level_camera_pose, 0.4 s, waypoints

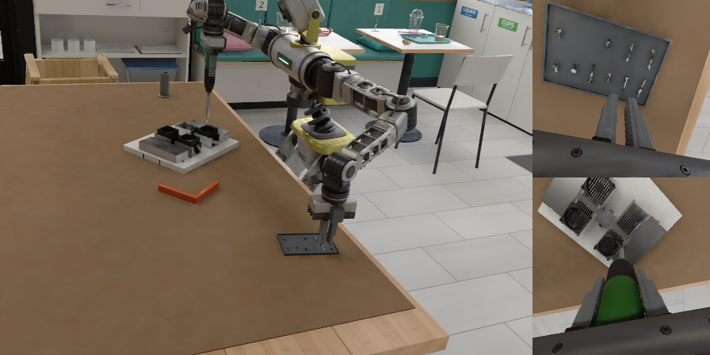R -131 546 1874, -1 100 0, -39 0 92, 37. L 237 775 1252, -1 100 2, 97 0 24, 11. Base. Camera 818, 5 44 90, 99 -11 0
R467637718499600500461500592037 L559694563499600502597500524011 B500500500

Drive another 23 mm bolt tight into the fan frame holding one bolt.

R467636718499600500461500592000 L560694562500600500597500524014
